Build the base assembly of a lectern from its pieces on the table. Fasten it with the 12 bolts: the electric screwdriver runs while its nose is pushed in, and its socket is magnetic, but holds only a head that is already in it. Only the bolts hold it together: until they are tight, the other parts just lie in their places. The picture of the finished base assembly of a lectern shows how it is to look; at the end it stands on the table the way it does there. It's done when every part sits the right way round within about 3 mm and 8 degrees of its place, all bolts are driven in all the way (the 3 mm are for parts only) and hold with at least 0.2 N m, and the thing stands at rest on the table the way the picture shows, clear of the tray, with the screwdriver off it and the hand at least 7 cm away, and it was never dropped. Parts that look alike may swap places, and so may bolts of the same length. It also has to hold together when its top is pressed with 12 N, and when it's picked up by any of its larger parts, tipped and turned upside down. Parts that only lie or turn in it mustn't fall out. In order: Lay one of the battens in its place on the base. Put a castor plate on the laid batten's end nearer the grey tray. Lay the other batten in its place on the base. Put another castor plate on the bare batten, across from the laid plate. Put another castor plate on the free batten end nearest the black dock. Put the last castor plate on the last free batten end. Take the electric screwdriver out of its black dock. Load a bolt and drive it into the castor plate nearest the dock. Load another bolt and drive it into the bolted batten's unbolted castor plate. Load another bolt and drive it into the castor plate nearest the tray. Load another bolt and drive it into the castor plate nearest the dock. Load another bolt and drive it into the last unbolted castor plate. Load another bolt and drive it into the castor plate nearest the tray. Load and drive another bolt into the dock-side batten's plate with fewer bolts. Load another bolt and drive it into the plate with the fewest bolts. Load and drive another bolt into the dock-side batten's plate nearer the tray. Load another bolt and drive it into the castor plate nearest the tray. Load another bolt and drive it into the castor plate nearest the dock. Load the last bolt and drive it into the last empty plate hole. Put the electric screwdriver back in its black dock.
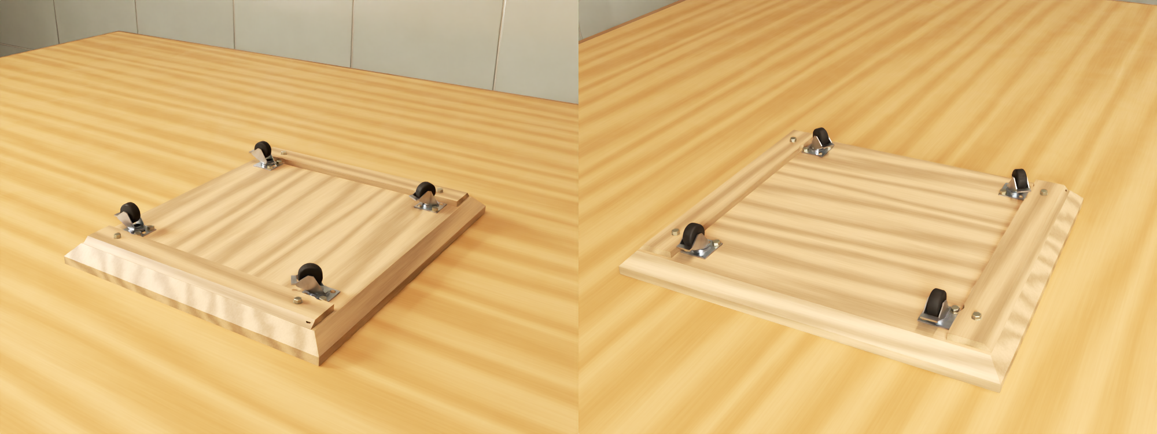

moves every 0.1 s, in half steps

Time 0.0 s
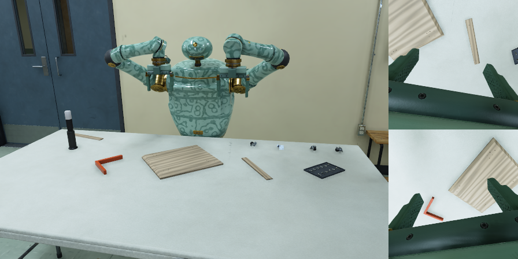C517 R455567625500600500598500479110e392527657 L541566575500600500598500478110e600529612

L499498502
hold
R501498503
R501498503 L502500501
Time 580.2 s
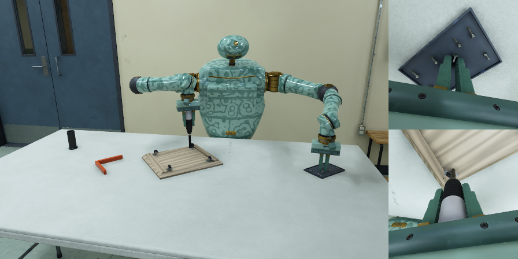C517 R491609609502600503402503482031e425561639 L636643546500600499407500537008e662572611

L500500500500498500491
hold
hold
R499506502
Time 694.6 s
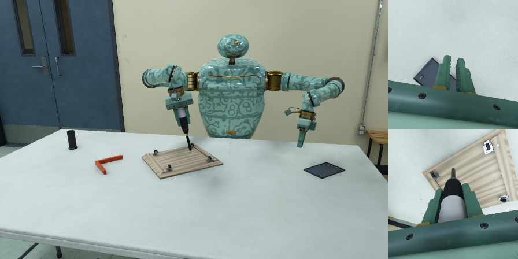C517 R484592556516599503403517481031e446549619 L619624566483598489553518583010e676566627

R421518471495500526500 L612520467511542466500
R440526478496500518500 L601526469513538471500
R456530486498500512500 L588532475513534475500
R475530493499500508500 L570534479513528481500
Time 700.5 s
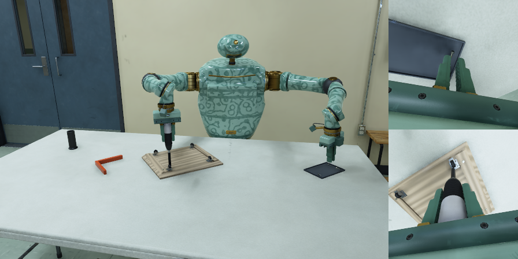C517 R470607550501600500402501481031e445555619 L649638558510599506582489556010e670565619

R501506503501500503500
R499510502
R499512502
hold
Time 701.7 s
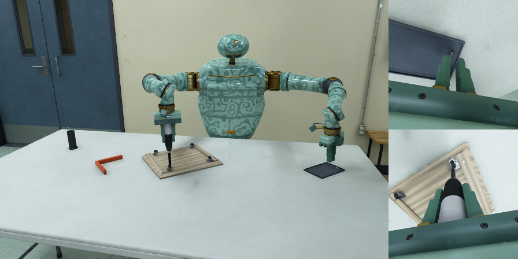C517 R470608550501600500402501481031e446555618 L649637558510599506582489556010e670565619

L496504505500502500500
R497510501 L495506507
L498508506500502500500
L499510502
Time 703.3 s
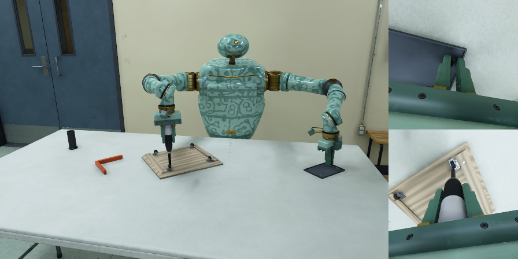C517 R470609550501600500402501481031e446556618 L649643559510599506583489554010e670567619

hold
hold
hold
R499510502
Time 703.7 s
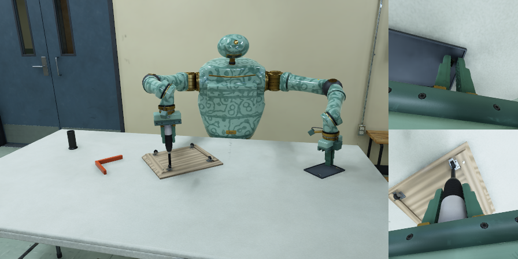C517 R470609550501600500402501481031e446556618 L649643559510599506583489554010e670567619

hold
hold
hold
R497510501
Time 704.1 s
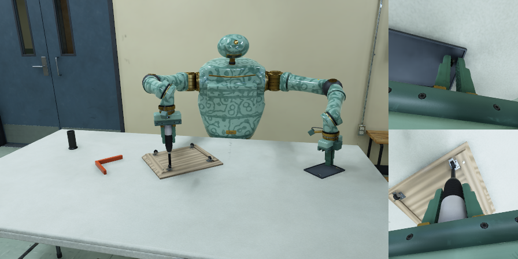C517 R470609550500600500402500481031e446556618 L649643559510599506583489554010e670567619

hold
hold
hold
hold
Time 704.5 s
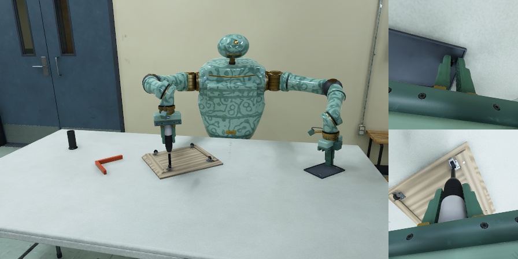C517 R470609550501600500402501481031e446556618 L649643559510599506583489554010e670567619

R499510502 L499500502500500500496
hold
hold
L498500499
hold
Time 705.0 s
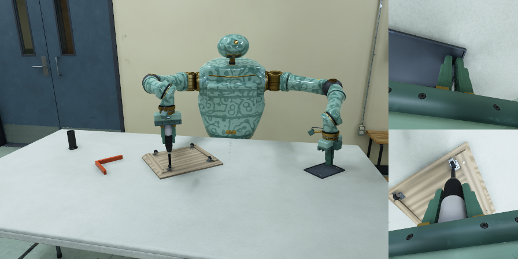C517 R470609550500600500402500481031e446556618 L649643559510599506583489554006e670567619

hold
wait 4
L496498499499500504500
L493496495495500509500
L491498495491500512500
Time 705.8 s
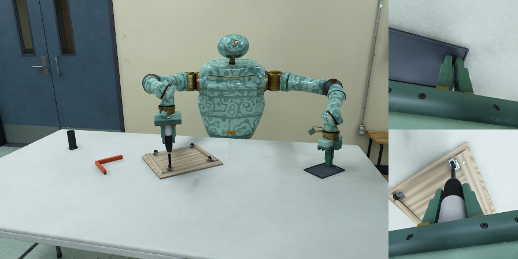C517 R470609550500600500402500481031e446556618 L648642558506600503584493555006e671567620

L491500495491500514500
L493502495494500511500
R497510501 L497500497498500506506
hold
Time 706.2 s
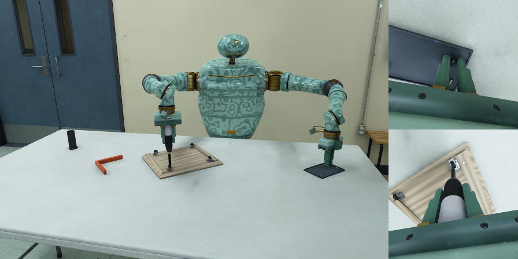C517 R470609550501600500402501481031e446556618 L647643557499600500584501555012e672568622

hold
hold
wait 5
L501498496
L505498493
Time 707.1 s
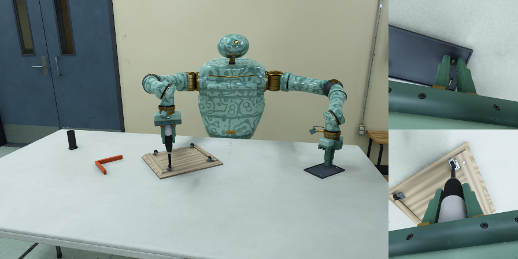C517 R470609550501600500402501481031e446556618 L647642557500600500584501555012e672568622

L507500492
L507500492
L505500493
L501502496
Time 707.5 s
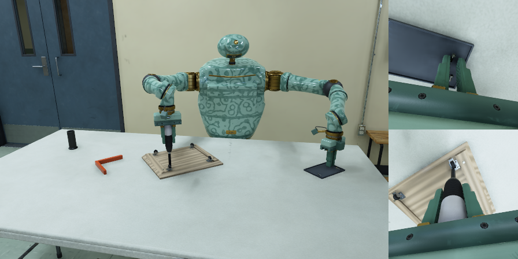C517 R470609550501600500402501481031e446556618 L648643556500600500584500555012e672569621

L498504499
L498504499
L498504499
L500500500
hold
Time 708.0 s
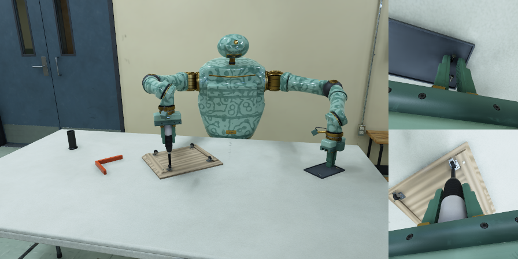C517 R470609550501600500402501481031e446556618 L648643555500600500584500555012e671569621

hold
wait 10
L500500500500500500488
hold
hold
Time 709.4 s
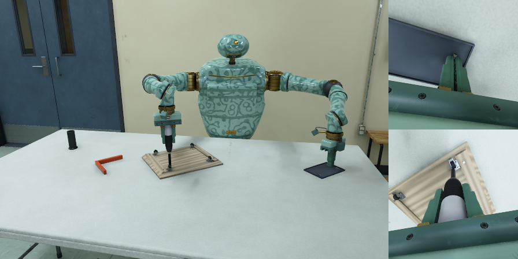C517 R470609550501600500402501481031e446556618 L649643555499600500584501555001e671569621

L498500499
hold
hold
hold
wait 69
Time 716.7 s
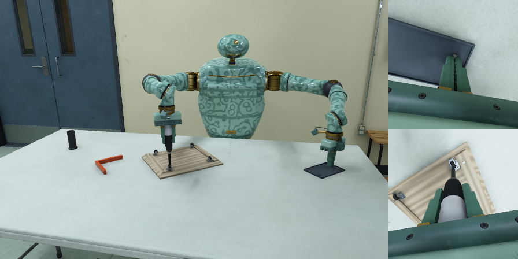C517 R470609550501600500402501481031e446556618 L648643555499600500584501555001e671569621

hold
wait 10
R497498501 L500498500
R497460503 L500492500
R500432504500500500500 L498486499
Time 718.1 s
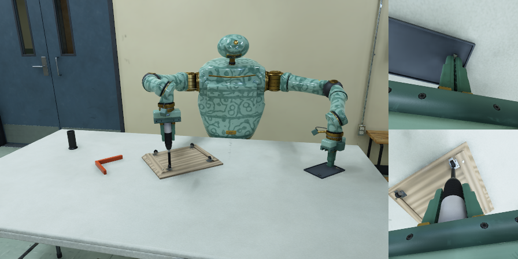C517 R470604550501600500402501481031e446554619 L648642555500600500584500555001e672569621

R509430505501500498500 L495476502497498501500
R524450505500500494500 L488468504497494503500
R542466503502500490500 L475460505497488508500
R560470505502500484500 L457456506497480514500
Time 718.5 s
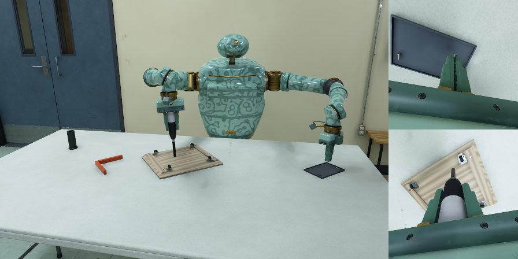C517 R476595551506600501402506481031e448548618 L644635556496600497580505560001e673566623

R582474509504500478500 L442458508498474518500
R601480510505500474500 L426462509498468523500
R612486509505500470500 L414470509498462527500
R617490511505500468500 L404476511499460532500
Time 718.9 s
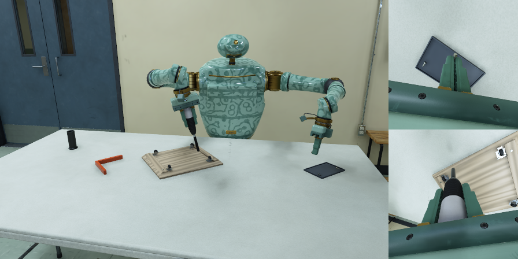C517 R498591553526596505405526482031e452550615 L627628557480598492560519578001e674566624

R619492514505500468500 L399484514503458533500
R619492514504500467500 L398490511506458534500
R620490510504502467500 L395492512512458536500
R618488510505502468500 L393492514514458537500
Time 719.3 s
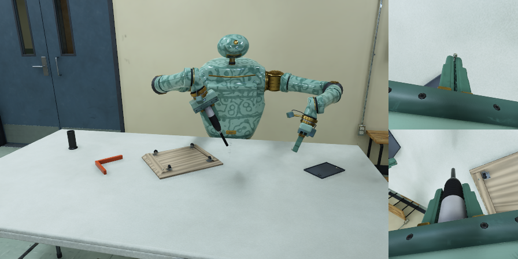C517 R523589556547588509414548484031e458557611 L605625559459591488527524593001e672570623

R613490512505500470500 L393492514518460539500
R602496512503500474500 L397490513520462537500
R584500510503500480500 L403486513524464534500e480522484
R564502507501500485500 L414484513522466532500
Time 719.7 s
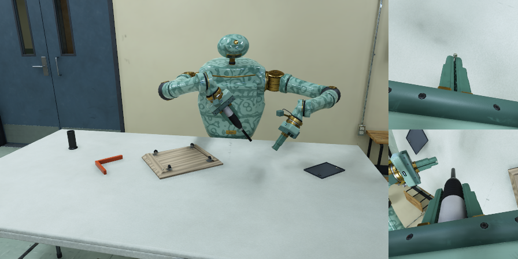C517 R544589558561578512423562486031e466563607 L584623561440579487495512599001e669576619

R541504505499500491500 L431486513520474527500
R524508505500500496500 L447490510516482521500
R509504503 L468492505510488514500
L482496502504492508500
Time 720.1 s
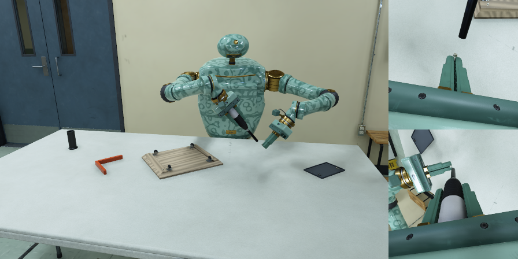C517 R548590559563577512425564486031e469566607 L574621562432572487482501598001e666580618

L493498502501498503500
R499498502501500498500
L501498503500500500500
hold
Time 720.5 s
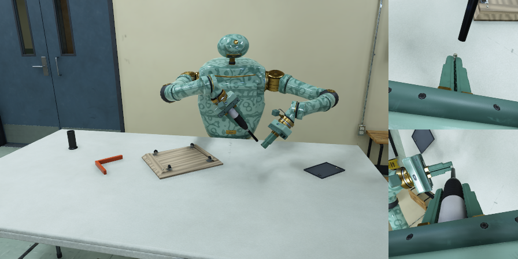C517 R548590559564576512425565486031e469566607 L574621562431572487481500598001e666580617

hold
hold
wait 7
R504496500
R509496499
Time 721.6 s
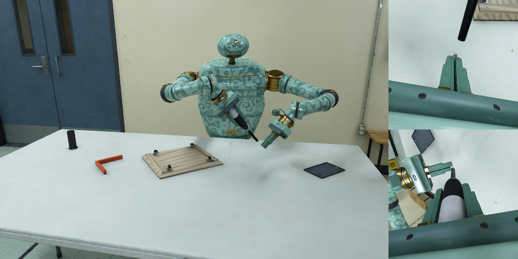C517 R548590559564576512425565486031e469566607 L574621563431572487481500598001e666580618

R511498500
R508502501
R508506503
R507506505
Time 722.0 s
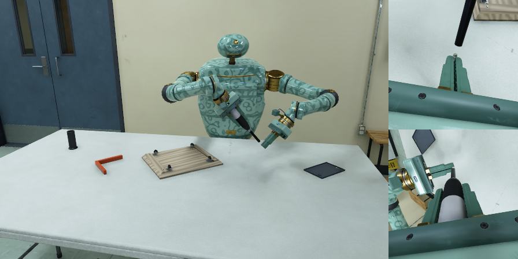C517 R550591559564576512425565486031e470566606 L574621563431572487481500598001e666580618

R507506505
R506506502
R506506502
R506504502
